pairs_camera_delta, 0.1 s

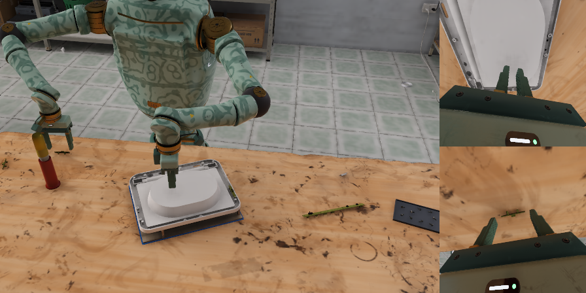R -583 -3 1501, 0 80 60, -100 -3 3, 70. L -141 103 1216, 0 80 60, 7 60 -80, 16. Base. Camera 937, 0 -80 -60

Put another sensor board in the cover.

R: position x=+0 y=+8 z=+8 rotation rx=+0.0 ry=-0.4 rz=-0.3 | L: position x=+0 y=+0 z=+0
